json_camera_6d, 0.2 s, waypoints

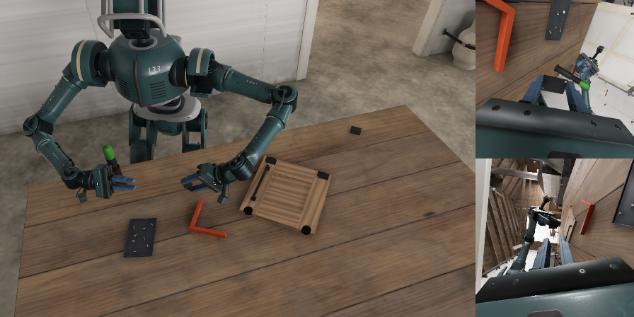R -362 87 1200, 99 10 -8, -5 89 45, 18. L -162 90 1194, -83 28 48, -55 -52 -66, 46. Base. Camera 1847, 0 -68 -73
{"right": {"position": [-0.362, 0.087, 1.200], "rotation": [-0.116, 0.441, -0.890, -0.048, 0.893, 0.448], "gripper": 0.018}, "left": {"position": [-0.162, 0.090, 1.194], "rotation": [-0.064, 0.810, -0.583, -0.553, -0.515, -0.655], "gripper": 0.046}, "base": [0.000, 0.000, 0.000]}

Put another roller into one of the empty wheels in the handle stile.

{"right": {"position": [-0.362, 0.088, 1.200], "rotation": [-0.117, 0.440, -0.890, -0.049, 0.893, 0.448], "gripper": 0.018}, "left": {"position": [-0.127, 0.095, 1.201], "rotation": [-0.088, 0.779, -0.621, -0.668, -0.508, -0.544], "gripper": 0.034}, "base": [0.000, 0.000, 0.000]}
